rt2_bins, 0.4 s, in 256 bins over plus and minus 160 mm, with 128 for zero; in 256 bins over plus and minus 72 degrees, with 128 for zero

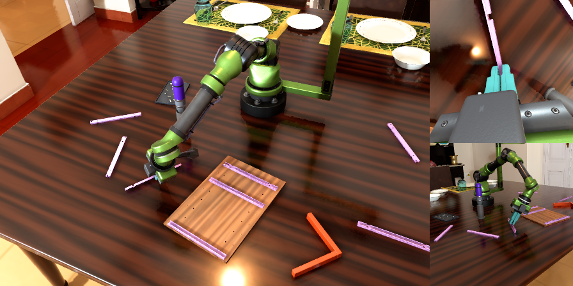R 472 -170 21, -29 -41 -86, -49 -71 50, 5. Camera 1064 321 819, -66 -33 -68, -41 91 -4

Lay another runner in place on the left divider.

0 128 128 128 128 128 128 200
